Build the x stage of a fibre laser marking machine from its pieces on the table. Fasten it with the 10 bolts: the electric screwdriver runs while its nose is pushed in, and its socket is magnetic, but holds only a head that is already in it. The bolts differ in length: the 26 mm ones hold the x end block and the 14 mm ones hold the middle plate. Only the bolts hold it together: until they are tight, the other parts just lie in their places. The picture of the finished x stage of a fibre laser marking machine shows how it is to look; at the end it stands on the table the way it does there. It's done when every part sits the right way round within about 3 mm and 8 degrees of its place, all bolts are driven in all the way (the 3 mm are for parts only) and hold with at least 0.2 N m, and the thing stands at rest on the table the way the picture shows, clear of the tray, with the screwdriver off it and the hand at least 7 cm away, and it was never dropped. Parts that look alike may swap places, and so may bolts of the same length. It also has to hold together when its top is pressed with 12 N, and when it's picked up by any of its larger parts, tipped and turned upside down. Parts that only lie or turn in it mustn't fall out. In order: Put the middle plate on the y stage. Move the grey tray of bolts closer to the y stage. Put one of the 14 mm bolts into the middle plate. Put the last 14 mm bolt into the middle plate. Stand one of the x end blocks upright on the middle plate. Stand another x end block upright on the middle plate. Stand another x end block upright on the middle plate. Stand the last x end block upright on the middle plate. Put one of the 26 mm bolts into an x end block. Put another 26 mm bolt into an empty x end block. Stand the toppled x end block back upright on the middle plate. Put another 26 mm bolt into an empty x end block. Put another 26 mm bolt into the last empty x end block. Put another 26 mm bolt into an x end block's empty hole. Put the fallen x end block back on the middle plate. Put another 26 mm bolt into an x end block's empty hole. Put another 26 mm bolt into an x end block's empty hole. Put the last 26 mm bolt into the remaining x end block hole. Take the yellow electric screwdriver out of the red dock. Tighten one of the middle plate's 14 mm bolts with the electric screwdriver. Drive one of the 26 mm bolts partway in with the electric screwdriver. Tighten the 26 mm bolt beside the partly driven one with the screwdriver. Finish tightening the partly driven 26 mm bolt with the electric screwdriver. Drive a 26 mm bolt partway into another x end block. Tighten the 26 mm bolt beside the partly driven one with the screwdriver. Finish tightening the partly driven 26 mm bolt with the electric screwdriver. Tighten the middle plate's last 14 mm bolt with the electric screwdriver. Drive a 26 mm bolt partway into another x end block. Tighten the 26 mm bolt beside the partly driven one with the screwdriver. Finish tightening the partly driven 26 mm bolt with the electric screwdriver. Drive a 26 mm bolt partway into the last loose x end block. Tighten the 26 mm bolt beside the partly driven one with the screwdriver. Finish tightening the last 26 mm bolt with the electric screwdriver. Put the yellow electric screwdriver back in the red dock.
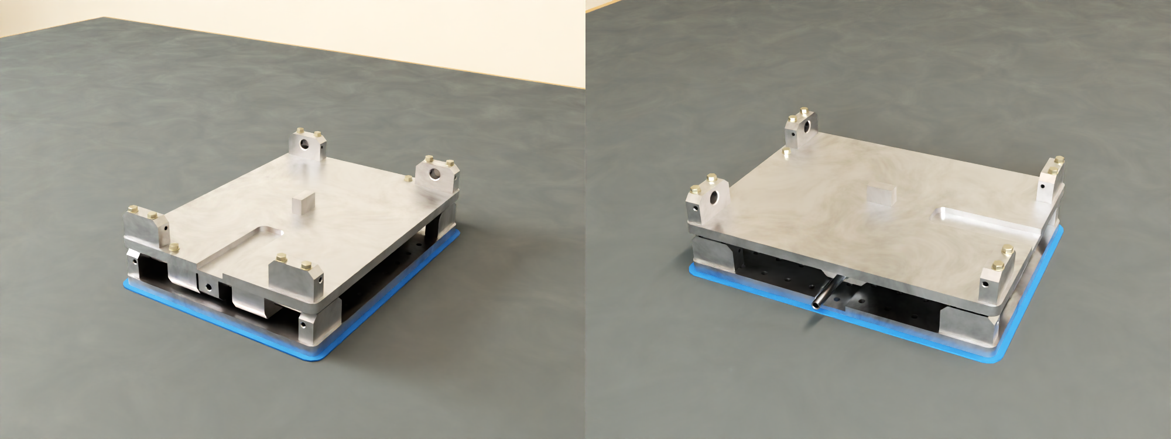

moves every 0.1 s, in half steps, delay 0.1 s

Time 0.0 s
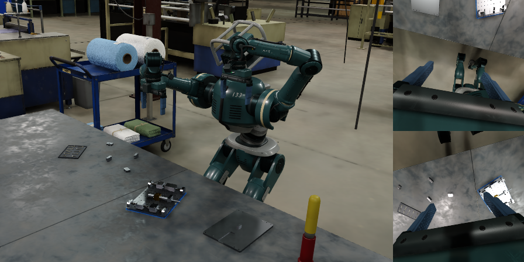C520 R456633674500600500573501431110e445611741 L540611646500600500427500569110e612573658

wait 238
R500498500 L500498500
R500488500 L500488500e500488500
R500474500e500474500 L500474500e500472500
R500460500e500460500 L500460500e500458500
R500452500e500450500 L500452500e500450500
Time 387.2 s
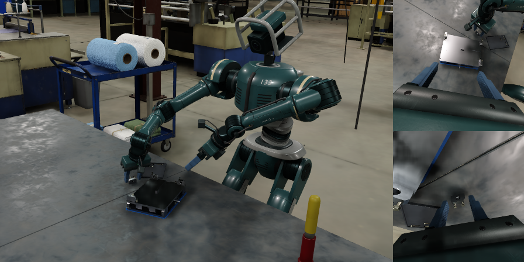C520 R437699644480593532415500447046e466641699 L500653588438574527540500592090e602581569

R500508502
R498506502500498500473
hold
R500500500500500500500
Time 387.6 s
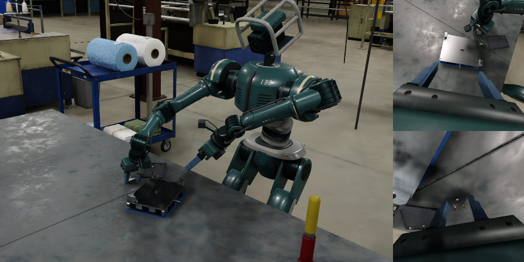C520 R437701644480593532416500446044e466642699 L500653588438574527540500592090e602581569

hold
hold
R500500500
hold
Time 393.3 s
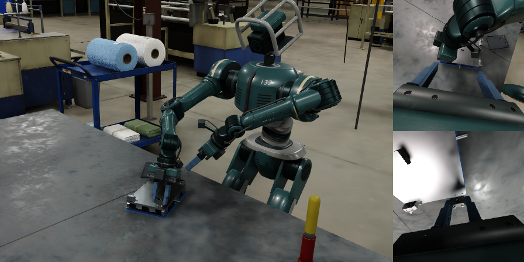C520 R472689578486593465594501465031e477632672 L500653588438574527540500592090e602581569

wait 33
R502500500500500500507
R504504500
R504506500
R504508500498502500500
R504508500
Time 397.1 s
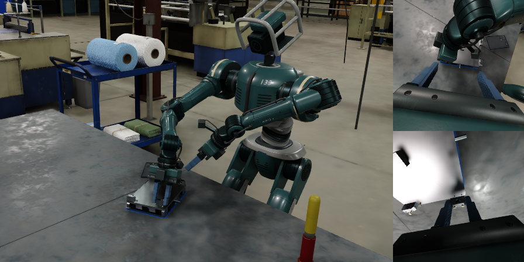C520 R472689578486593465594501465031e477632672 L500653588438574527540500592090e602581569

R502510500500500500500
R500508500
R500508500
R500506500
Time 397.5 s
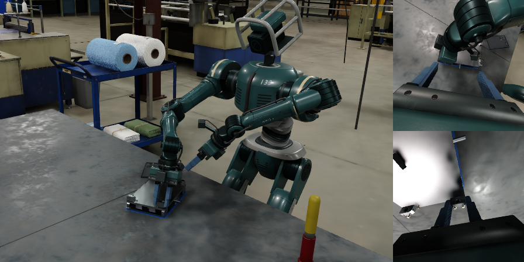C520 R473691578486593465594501465031e478633673 L500653588438574527540500592090e602581569

R500506500
R500504500
R500506500
hold
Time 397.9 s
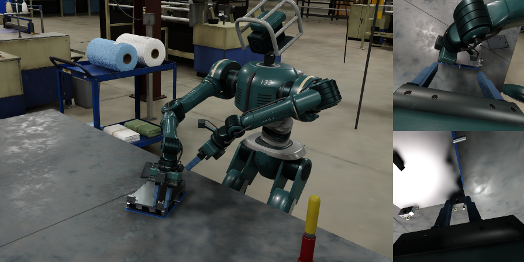C520 R473692578486593465594501465031e478634672 L500653588438574526540500592090e602581569

R500500500
hold
hold
hold
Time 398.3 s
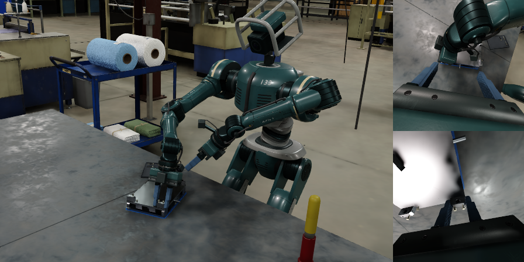C520 R473692578486593465594501465031e478634672 L500653588438574527540500592090e602581569

hold
hold
hold
hold
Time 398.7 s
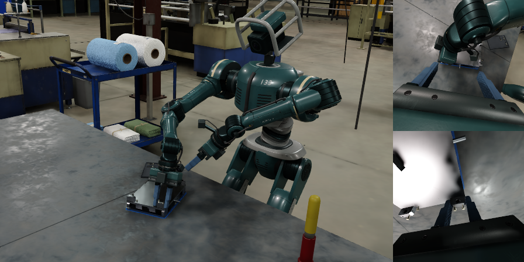C520 R473692578486593465594501465031e478634672 L500653588438574527540500592090e602581569

hold
hold
hold
hold
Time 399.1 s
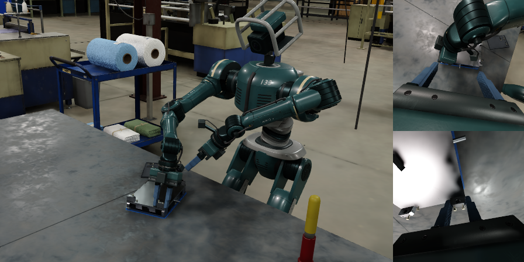C520 R473692578486593465594501465031e478634672 L500653588438574526540500592090e602581569

hold
hold
hold
hold
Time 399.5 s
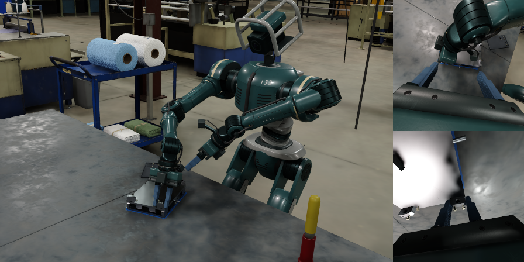C520 R473692578486593465594501465031e478634672 L500653588438574526540500592090e602581569

hold
hold
hold
hold
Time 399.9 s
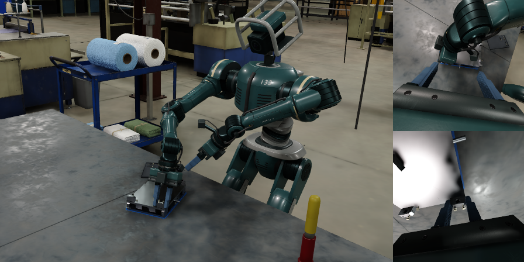C520 R473692578486593465594501465031e478634672 L500653588438574527540500592090e602581569

hold
hold
hold
hold
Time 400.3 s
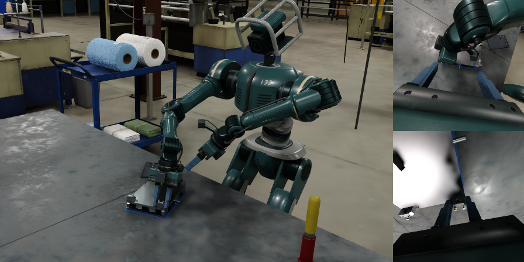C520 R473692578486593465594501465031e478634672 L500653588438574527540500592090e602581569

hold
hold
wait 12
R500500500500500500514
R500500500500500500511
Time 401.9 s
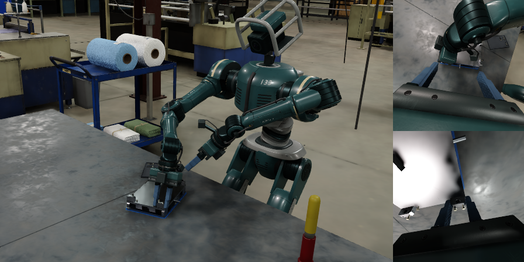C520 R473692578486593465594501465031e478634672 L500653588438574527540500592090e602581569

hold
hold
hold
R500498500
R500490502
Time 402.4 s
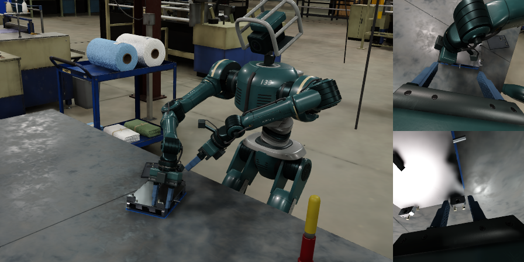C520 R473692578486593465594501465042e478634672 L500653588438574527540500592090e602581569

R500480504
R501470510500502500503
R500458520500508498500
R494452538502514496497
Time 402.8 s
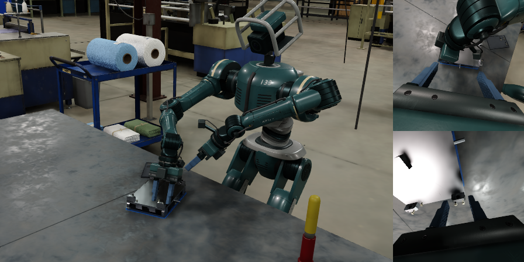C520 R473687579486593465593500464045e476632674 L500653588438574527540500592090e602581569

R492456560505522494500
R490466579505528492500
R484478595505532492497
R479490604505534492500
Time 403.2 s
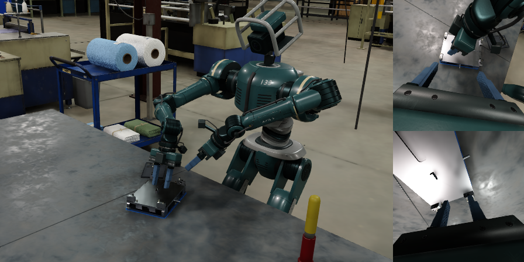C520 R471678594484594470585498448039e468629683 L500653588438574527540500592090e602581569

R479502608507536495497
R481508611507536495500e475514584
R483510609505534494497
R481514609505534494500
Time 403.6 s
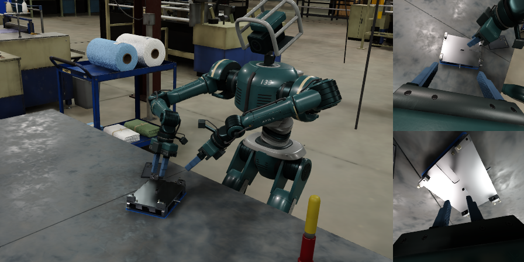C520 R466678617481596477568497427033e461631701 L500653588438574527540500592090e602581569

R477516608504536496497
R477516608504536496500
R477520608504536496497
R479524606504536498500
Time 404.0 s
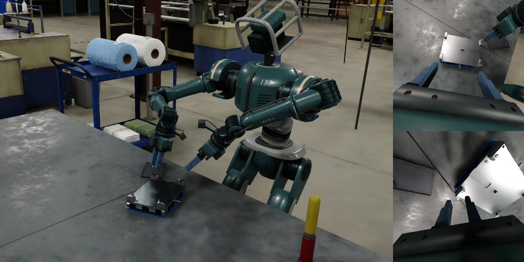C520 R461681640478596485547497412027e458631720 L500653588438574527540500592090e602581569

R483524607504536498497
R483528605504536500500
R482534603504536500497
R482540595502534500500
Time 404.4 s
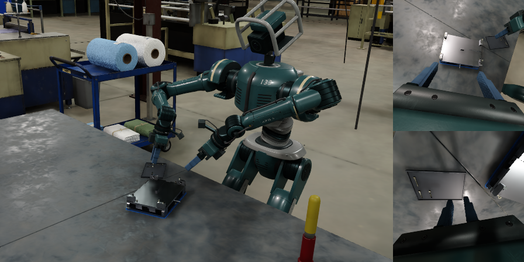C520 R457687663476597493521499402021e459629740 L500653588438574527540500592090e602581569

R486540581502530502497
R490536561502524502500
R492526539502516500497
R496516520502508500500
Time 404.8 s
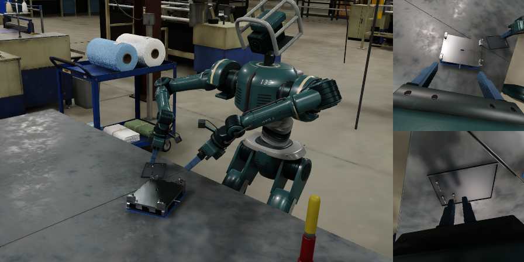C520 R454695679474597500501500400015e463626753 L500653588438574527540500592090e602581569

R497508508500504500497
hold
hold
hold
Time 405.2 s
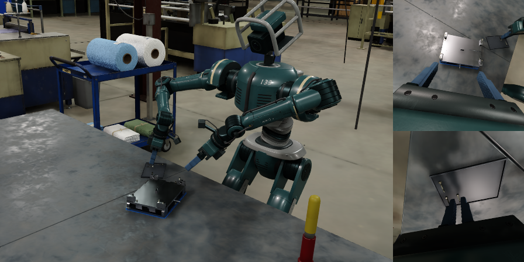C520 R453696681474597500498500400012e464626754 L500653588438574526540500592090e602581569

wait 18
R502502500
R502508500
R502514500
R500518500
R500516500
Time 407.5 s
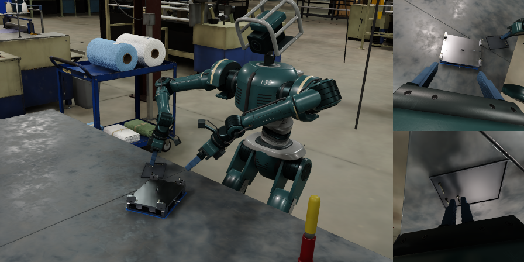C520 R454698681474597500498500400012e464626754 L500653588438574527540500592090e602581569

R500514500
R500510500
R500508500
hold
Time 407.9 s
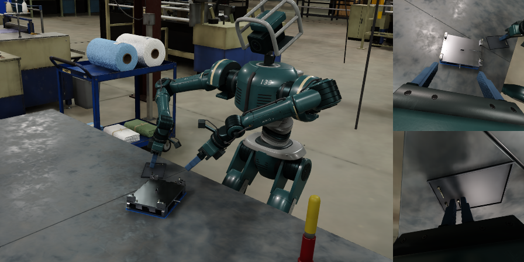C520 R454701681474597500498500400012e464628753 L500653588438574526540500592090e602581569

R500502500500500500488
hold
hold
hold
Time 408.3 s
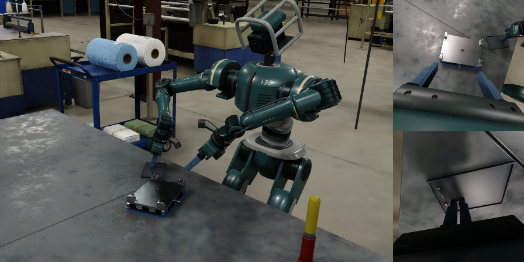C520 R454701681474597501498500400007e464628753 L500653588438574526540500592090e602581569

R500500500
hold
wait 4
Re506514503
hold
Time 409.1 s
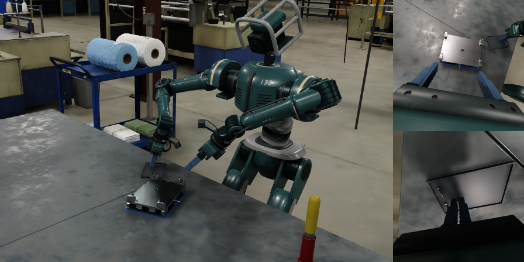C520 R454701681474597500498500400006e464628754 L500653588438574527540500592090e602581569

hold
hold
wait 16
R500496500
R500490500
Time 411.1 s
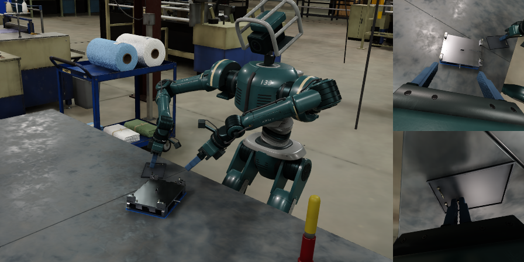C520 R454701681474597500498500400006e465629754 L500653588438574527540500592090e602581569

R499478492494504499500
R498468482488510497500
R493458465479518494500
R491450447469526491500
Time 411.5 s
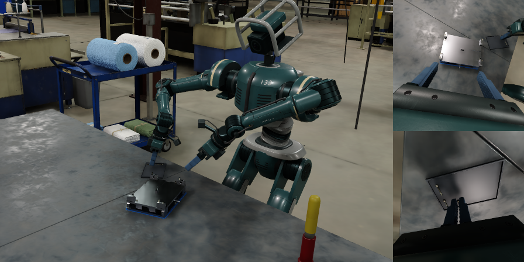C520 R453697679475597497495496400006e465628755 L500653588438574527540500592090e602581569

R491450429461532488500
R488452414455534483500
R486458404456534479500
R486462400456534477500
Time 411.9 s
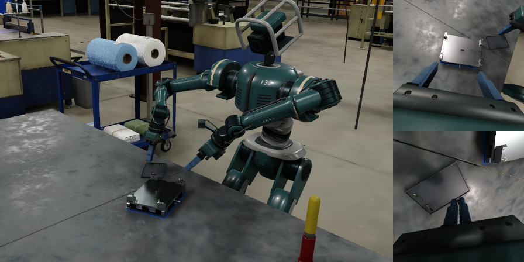C520 R451686665481595475471471409006e464627753 L500653588438574526540500592090e602581569

R486468400456534476500
R486470400457532472500
R488474400459530468500
R488478400461530466500
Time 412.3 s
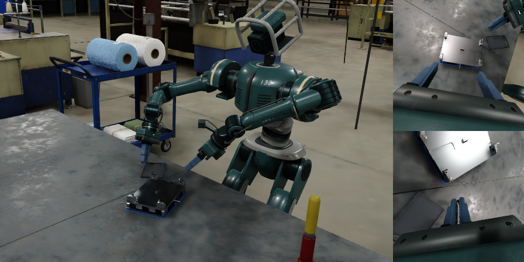C520 R448679643489586450443453432006e462633746 L500653588438574526540500592090e602581569

R488482400461528464500
R488484400462526462500
R486488400462524460500
R486490400464522456500
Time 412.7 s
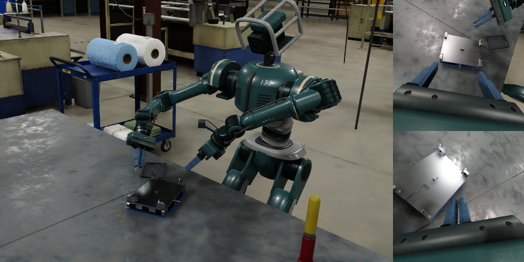C520 R446675621498570429419457460006e463641734 L500653588438574526540500592090e602581569

R488498402466518454500
R487506406466516454500
R490518421470514459500
R492526437475510465500
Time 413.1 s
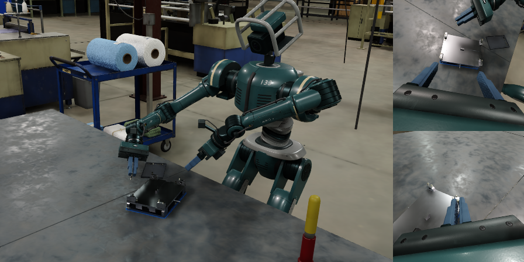C520 R443674600507548413404481481006e468650718 L500653588438574526540500592090e602581569

R494530461484506474500
R496528480491504485500
R499518492495502493500
R500510498
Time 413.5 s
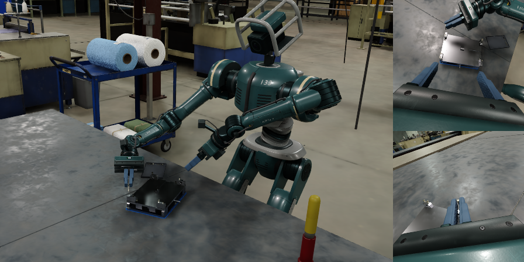C520 R442679591511535407401499488006e474656707 L500653588438574526540500592090e602581569

R500504502
hold
hold
hold
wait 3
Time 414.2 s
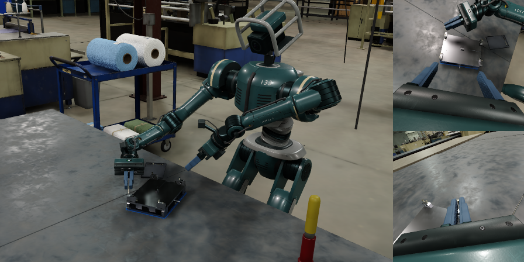C520 R442681590511533406401500488006e475657706 L500653588438574526540500592090e602581569

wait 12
R500502500
R500504500500500496500
R500506500501500494500
R500508500501500494500
R500508502
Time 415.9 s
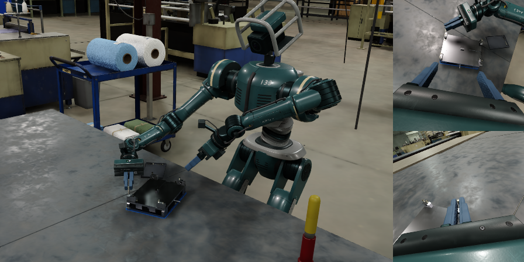C520 R442682590512533406401502488006e475657706 L500653588438574527540500592090e602581569

R500508502500500498500
R500506500
R500504500
R500504500
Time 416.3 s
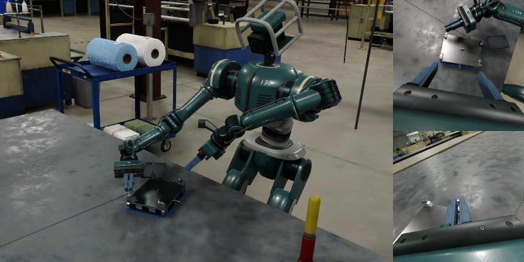C520 R442683591513533407401504488006e475657705 L500653588438574527540500592090e602581569

R500506500
R500506500
R500508500
R500510500
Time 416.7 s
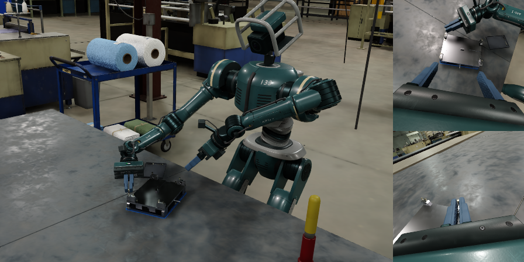C520 R442684591512533407401504488006e476658705 L500653588438574527540500592090e602581569

R500510500
R500508500
hold
hold
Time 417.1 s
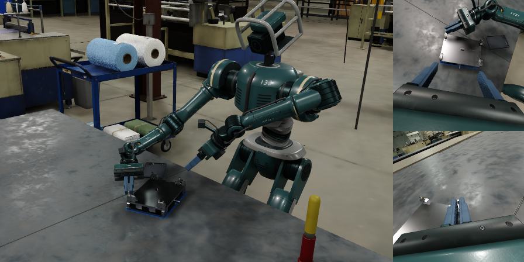C520 R442686591512533407401504488006e476658704 L500653588438574527540500592090e602581569

hold
hold
Re492490503
hold
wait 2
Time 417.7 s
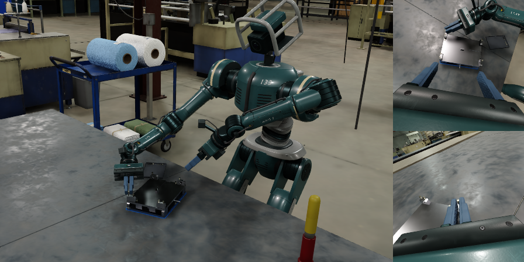C520 R442686591512533406401504488006e475657705 L500653588438574527540500592090e602581569

hold
hold
hold
R500500498500500500509
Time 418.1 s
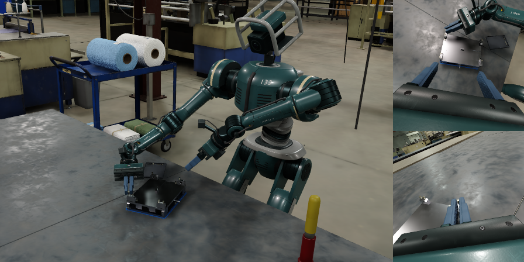C520 R442686591512533407401504488006e475657705 L500653588438574527540500592090e602581569

hold
R500500500
hold
R500500500500500500509
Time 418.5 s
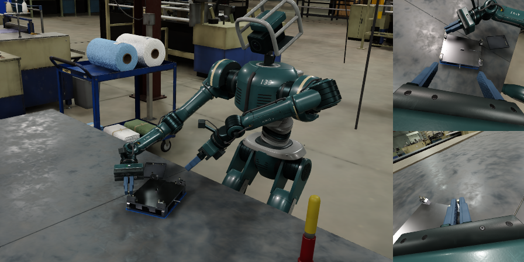C520 R442686590512533407401504488006e475657705 L500653588438574527540500592090e602581569

hold
R500500500
hold
hold
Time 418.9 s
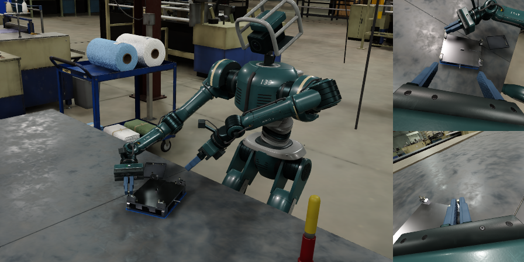C520 R442686590512533407401504488007e475657705 L500653588438574527540500592090e602581569

R500500500500500500514
R500500500500500500510
hold
hold
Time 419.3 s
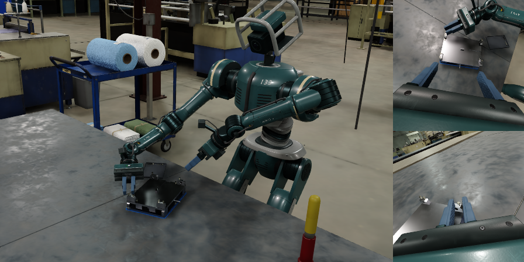C520 R442686590512533407401504488017e475657705 L500653588438574527540500592090e602581569

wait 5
R500498502
R500496504
R499492508
R497490510
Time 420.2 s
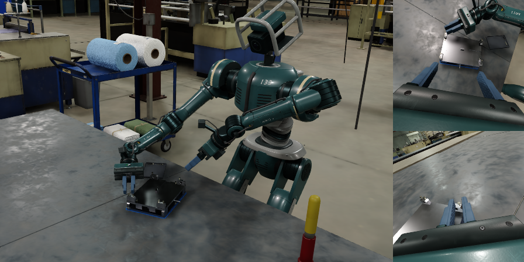C520 R442686591512533407401504488017e475657705 L500653588438574527540500592090e602581569

R497486512
R499484512
R499480512
R499478512
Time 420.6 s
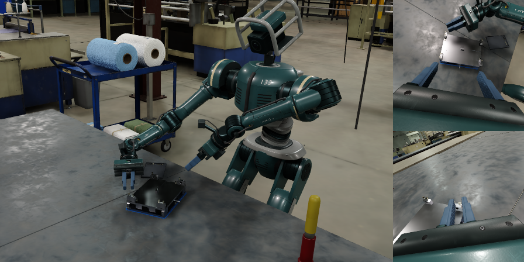C520 R441682594512533407401504488017e474656708 L500653588438574527540500592090e602581569

R499484506
R500494502
hold
hold
Re489490505
